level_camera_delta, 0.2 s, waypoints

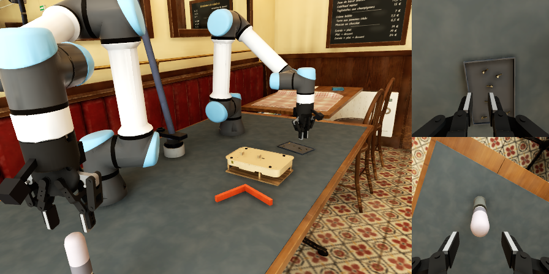R -246 263 401, -1 100 1, -98 -1 19, 61. L 428 423 1234, 0 100 1, -87 1 -49, 22. Camera 1257, -2 32 95, 100 6 0

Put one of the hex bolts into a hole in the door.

R500500500500500500501 L503502496500532500500
